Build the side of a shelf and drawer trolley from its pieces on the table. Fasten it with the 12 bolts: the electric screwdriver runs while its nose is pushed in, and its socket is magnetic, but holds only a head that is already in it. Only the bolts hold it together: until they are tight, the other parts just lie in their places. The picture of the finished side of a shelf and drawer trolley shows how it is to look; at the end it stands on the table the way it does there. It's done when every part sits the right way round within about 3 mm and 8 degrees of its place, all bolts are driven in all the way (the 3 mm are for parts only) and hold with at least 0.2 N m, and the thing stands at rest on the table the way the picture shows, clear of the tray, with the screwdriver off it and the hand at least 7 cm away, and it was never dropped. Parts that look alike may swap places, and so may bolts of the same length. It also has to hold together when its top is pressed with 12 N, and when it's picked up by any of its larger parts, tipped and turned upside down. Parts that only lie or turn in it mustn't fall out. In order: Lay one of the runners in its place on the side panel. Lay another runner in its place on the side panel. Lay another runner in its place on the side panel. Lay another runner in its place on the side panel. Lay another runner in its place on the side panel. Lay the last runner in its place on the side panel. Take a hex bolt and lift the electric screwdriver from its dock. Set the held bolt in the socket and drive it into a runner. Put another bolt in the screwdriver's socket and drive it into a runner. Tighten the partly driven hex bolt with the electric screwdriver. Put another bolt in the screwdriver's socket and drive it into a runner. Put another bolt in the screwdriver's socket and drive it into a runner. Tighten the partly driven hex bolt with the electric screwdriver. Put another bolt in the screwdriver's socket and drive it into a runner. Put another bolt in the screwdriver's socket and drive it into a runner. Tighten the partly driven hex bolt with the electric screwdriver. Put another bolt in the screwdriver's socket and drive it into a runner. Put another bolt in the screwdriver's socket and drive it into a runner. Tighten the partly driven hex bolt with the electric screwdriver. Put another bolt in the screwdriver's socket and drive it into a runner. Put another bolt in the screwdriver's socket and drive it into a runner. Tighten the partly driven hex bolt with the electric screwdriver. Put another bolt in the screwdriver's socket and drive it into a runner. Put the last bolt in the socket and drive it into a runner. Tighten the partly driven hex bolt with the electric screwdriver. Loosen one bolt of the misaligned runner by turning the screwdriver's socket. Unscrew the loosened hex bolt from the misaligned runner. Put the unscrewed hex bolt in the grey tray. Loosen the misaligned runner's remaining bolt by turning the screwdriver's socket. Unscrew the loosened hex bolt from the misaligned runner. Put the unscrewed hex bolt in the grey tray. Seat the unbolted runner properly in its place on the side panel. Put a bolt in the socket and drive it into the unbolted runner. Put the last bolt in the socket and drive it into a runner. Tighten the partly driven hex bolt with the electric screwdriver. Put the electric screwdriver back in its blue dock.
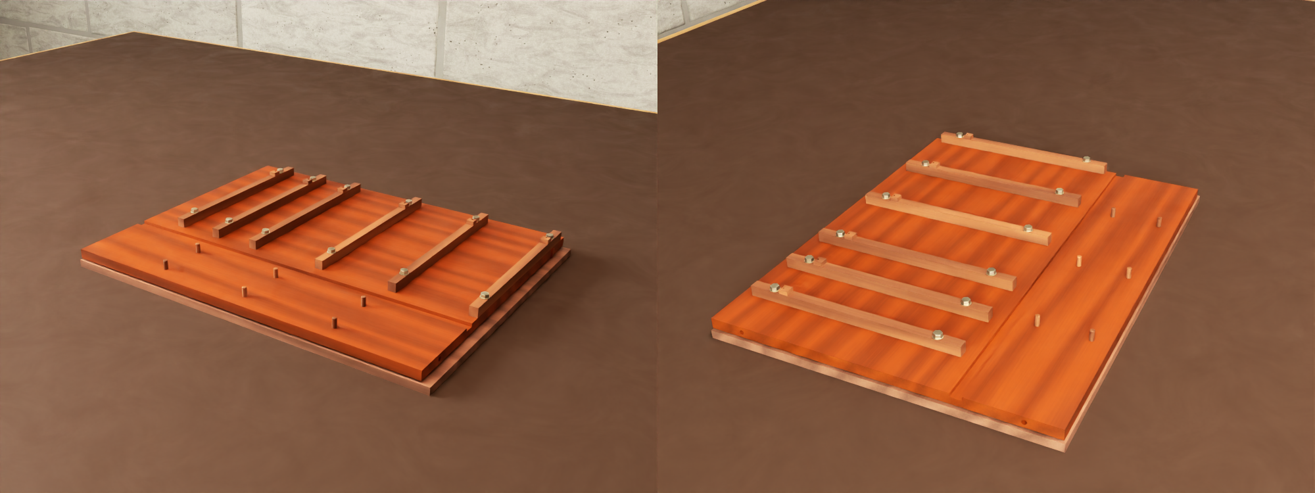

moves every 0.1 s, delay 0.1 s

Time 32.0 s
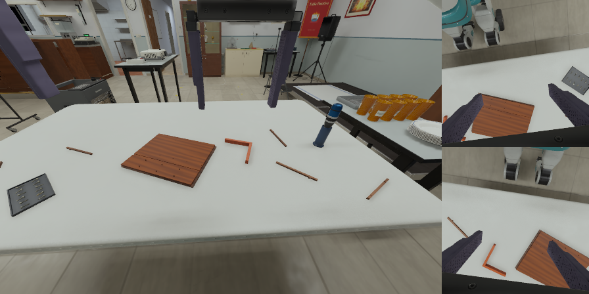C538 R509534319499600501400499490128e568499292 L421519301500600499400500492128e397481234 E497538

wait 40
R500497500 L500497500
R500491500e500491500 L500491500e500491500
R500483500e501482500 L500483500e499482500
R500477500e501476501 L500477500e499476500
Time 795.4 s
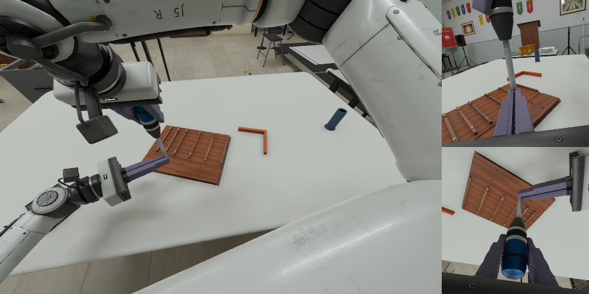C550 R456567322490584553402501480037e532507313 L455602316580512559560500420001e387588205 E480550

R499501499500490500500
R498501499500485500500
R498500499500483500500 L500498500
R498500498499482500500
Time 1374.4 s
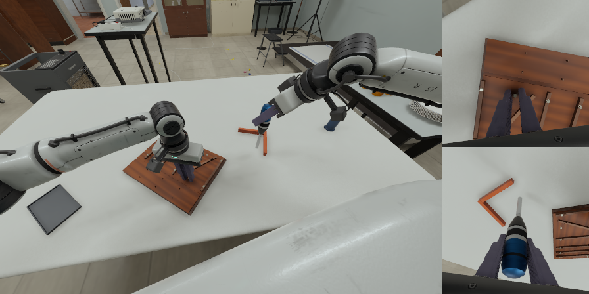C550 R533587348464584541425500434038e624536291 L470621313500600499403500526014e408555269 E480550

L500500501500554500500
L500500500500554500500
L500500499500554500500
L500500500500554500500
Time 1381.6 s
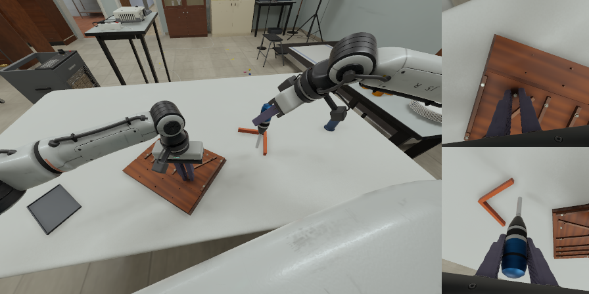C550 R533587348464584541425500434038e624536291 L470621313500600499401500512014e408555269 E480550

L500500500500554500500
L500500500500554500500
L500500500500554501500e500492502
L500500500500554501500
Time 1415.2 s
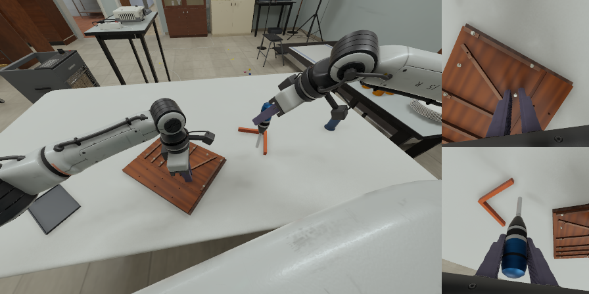C550 R533586348464584541425500434038e623536291 L470619311501600500506500400014e410559269 E480550

L499500500500554500500
L500499500500554500500
L500500499500554500500
L500500499500554500500e499492501
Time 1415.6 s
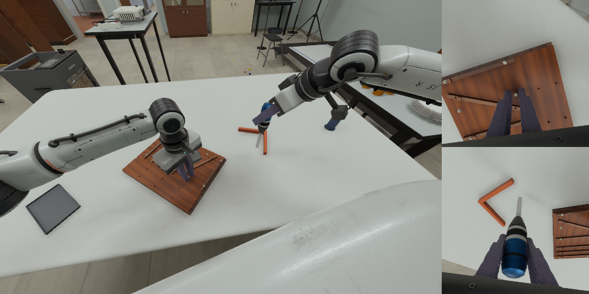C550 R533586348464584541425500434038e624536291 L469619312501600500431500428014e409556269 E480550

L500500499500554500500
L500500500500554500500
L500500500500553500500
L501500500500553500500e501492502
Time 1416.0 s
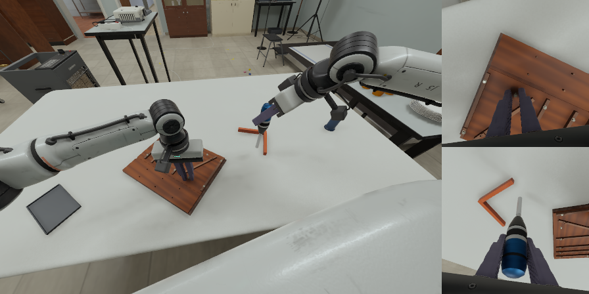C550 R533586348464584541425500434038e623536291 L470619313501600499400501503014e408553269 E480550

L501500500500554500500
L500499500500554501500
L499500500500554501500
L499500500500554500500
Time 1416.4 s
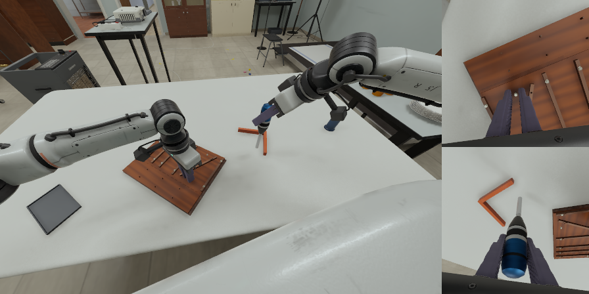C550 R533587348464584541425500434038e624536291 L471620313500600499434500575014e409551270 E480550

L499500500500554500500
L499499500500554500500e499493501
L500499500500554500500
L500500500500554500500
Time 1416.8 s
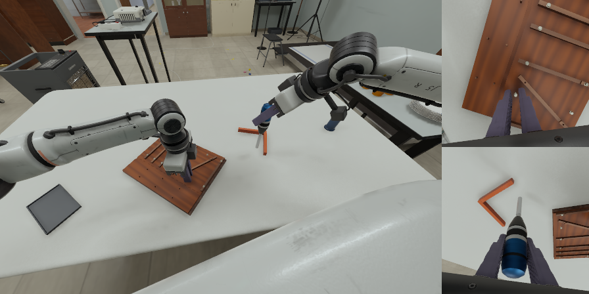C550 R533586348464584541425500434038e624536291 L472619313499600500511501599014e408549271 E480550

L500500500500554500500
L500500500500553500500e500494500
L501500500500553500500
L500500500500554500500
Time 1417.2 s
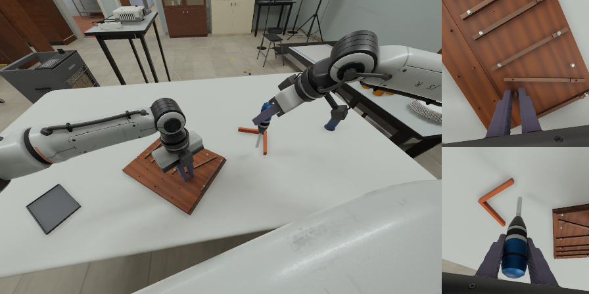C550 R533587348464584541425500434038e624536291 L472620311499600500581501559014e409547271 E480550

L500500500500554500500
L500500500500554500500
L500500500500545500500
L500500500500524499500
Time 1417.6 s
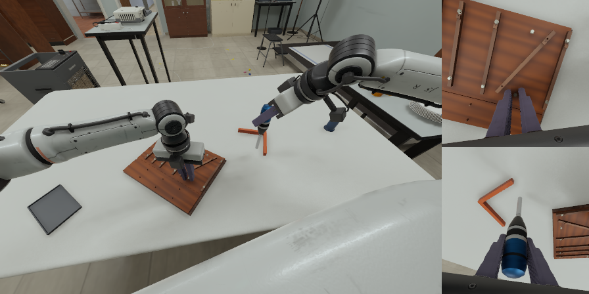C550 R533587348464584541425500434038e624536291 L471620311499600501598501480014e409547271 E480550

hold
hold
L500499500500500500486
hold
L500500500
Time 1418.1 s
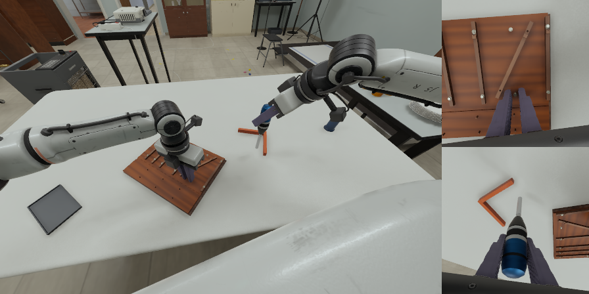C550 R533587348464584541425500434038e624536291 L471620310500600501591500460014e408547271 E480550

hold
hold
hold
L500500500500491500500e500497501
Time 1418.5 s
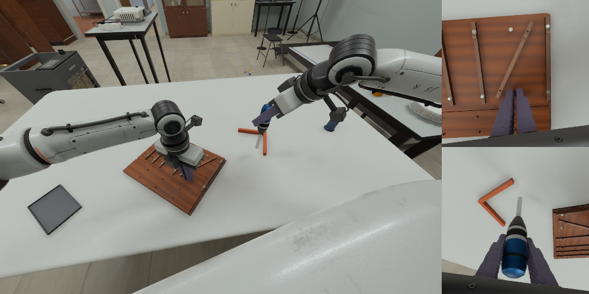C550 R533587348464584541425500434038e624536291 L471620311500600501592500460006e408547271 E480550

L500500500500470500500
L500500500500453500500
L500500500500447500500
L500500500500446500500e500501500
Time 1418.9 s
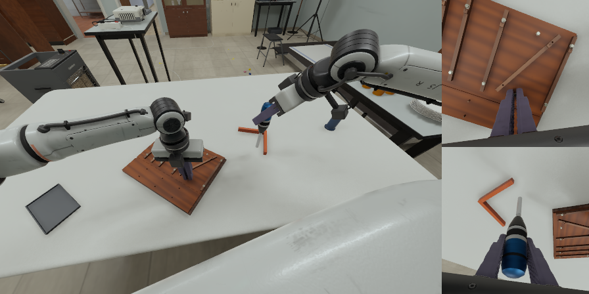C550 R533586348464584541425500434038e624535291 L472619311500600501600500510006e408546271 E480550

L500500500500446500500
L500500499500446500500
L500500500500446500500
L500500500500447500500
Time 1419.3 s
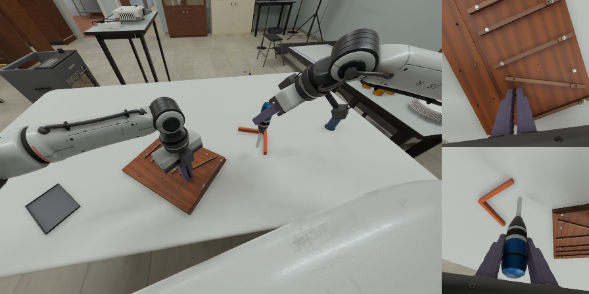C550 R533586348464584541425500434038e623535291 L472618312499600500560500580006e408547271 E480550

L500500500500447500500e501502500
L500500500500446500500
L500500500500446500500
L500500500500446500500
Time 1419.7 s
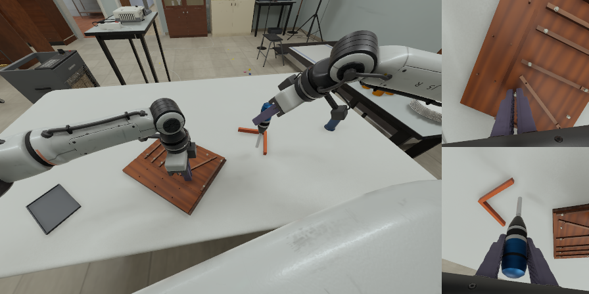C550 R533586348464584541425500434038e623536291 L472619313499600500482500598006e408549270 E480550

L500500500500446500500e501503500
L500501500500446500500
L500501500500446500500
L500501500500446500500e500504499
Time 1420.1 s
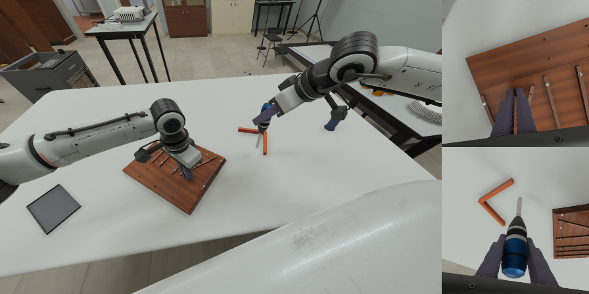C550 R533586348464584541425500434038e623536291 L471619313500600499415500553006e408551270 E480550

L500500500500446499500
L500500500500446499500
L500501500500446500500
L500500500500446500500e501504500
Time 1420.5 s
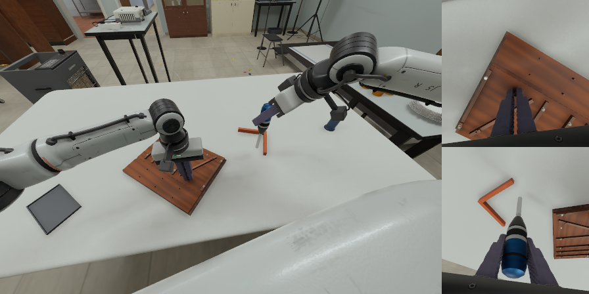C550 R533587348464584541425500434038e624536291 L470619313501600499404501473006e408554269 E480550

L500500500500447500500
L500501500500447500500
L500501500500446500500
L500501500500446500500e501506499
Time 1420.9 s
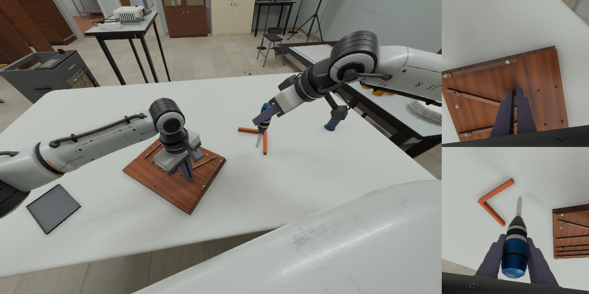C550 R533586348464584541425500434038e624536291 L469619312501600500455500411006e409556269 E480550

L500501500501446500500
L500501500501455500514
L500501500500476500508
hold
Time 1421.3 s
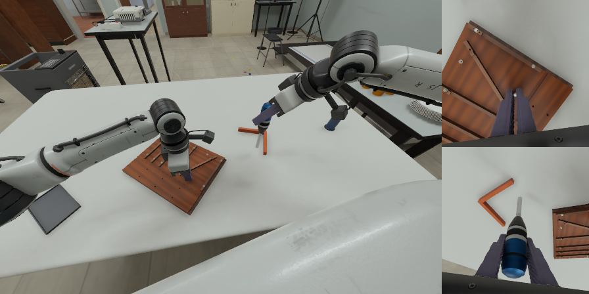C550 R533586348464584541425500434038e623536291 L470619311500600501524501403006e409559269 E480550

hold
hold
hold
hold
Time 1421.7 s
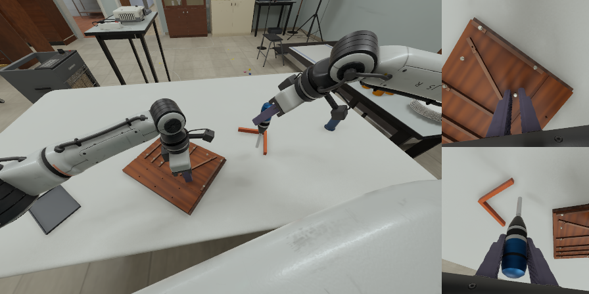C550 R533586348464584541425500434038e623536291 L470619311500600501526500403014e410560269 E480550

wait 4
L500500500500505500500
L500500500500525500500
L500500500500544500500e497491501
L500500500500552500500
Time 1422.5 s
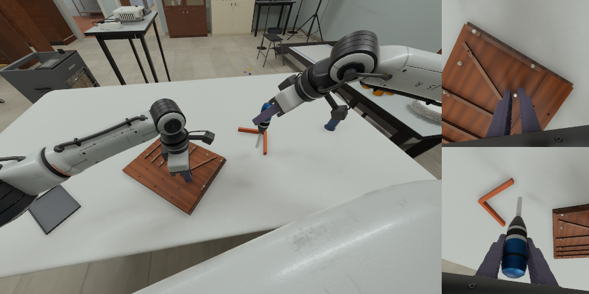C550 R533586348464584541425500434038e623536291 L470619311501600500509500400014e409559269 E480550

L500500500500554500500
L501499500500554500500
L500500499500554500500e499492501
L500500499500554500500
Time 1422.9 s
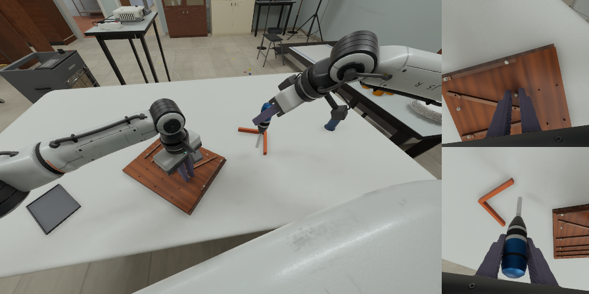C550 R533586348464584541425500434038e624536291 L469619312501600500434501425014e409556269 E480550

L500499500500554500500
L500500500500554500500
L500500500500554500500
L500500500500554500500e500492502
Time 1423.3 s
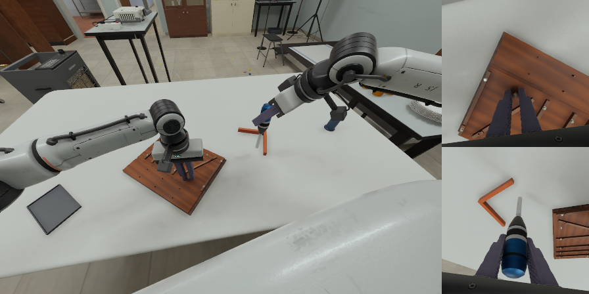C550 R533587348464584541425500434038e624536291 L470620313501600499400501498014e408554269 E480550

L500500500500554500500
L500500500500553501500
L500500499500553501500
L500500499500554500500
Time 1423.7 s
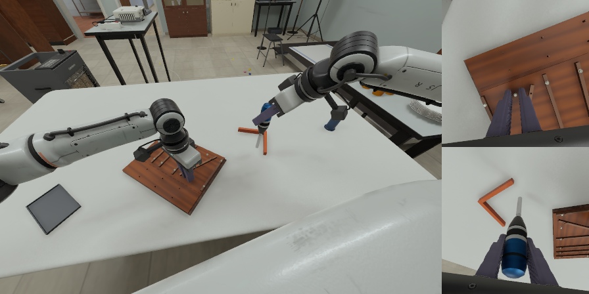C550 R533586348464584541425500434038e624536291 L471619313500600499431500572014e408551270 E480550

L500499500500554500500e499493501
L499499500500554500500
L500499500500554500500
L500500500500554500500
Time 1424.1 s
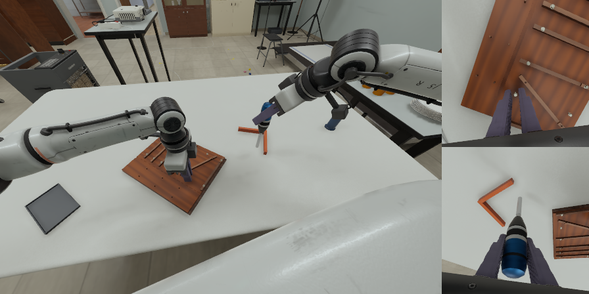C550 R533586348464584541425500434038e623535291 L472618313499600500507501600014e408548271 E480550

L500501500500554500500e500494500
L500500501500554500500
L500499501500554500500
L499500500500553500500
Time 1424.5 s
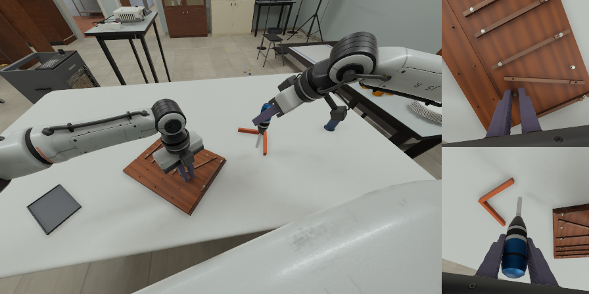C550 R533587348464584541425500434038e624536291 L472620312499600500578501562014e409547271 E480550

L500500500501553500500
L500500500500554500500e499495500
L500500500500549500500
L500500500500529500500
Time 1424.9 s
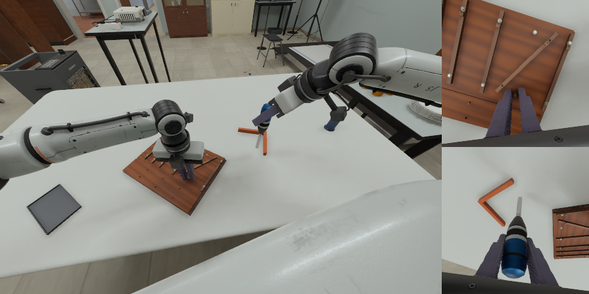C550 R533587348464584541425500434038e624536291 L471620311499600501599501484014e409546271 E480550

hold
hold
L500500500500500499486
hold
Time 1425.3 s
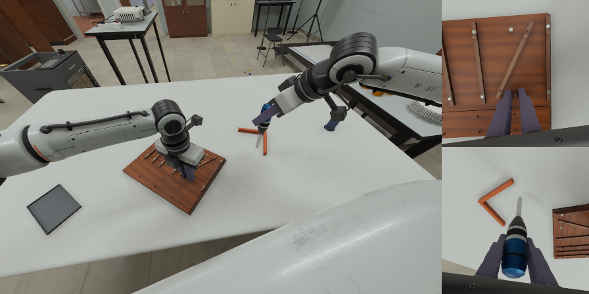C550 R533587348464584541425500434038e624536291 L471620311499600501592501460014e409546271 E480550

hold
hold
L500500499500494501500
L500500499500474500500
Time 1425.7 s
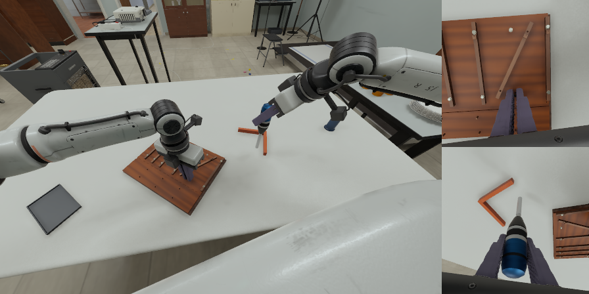C550 R533587348464584541425500434038e624536291 L471620311500600501591500459006e408546271 E480550

L500500499500455500500
L500500499500448500500e500500500
L500500499500447500500
L500500499499446500500
